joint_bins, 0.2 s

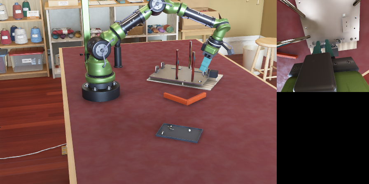R joints -12 55 -28 63 -114 -105 56, 496 24 79, -27 21 -94, 64 77 0, 17. Camera -162 -1522 617, 20 91 -37, 98 -22 -1

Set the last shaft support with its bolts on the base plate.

128 130 128 129 128 131 125 24
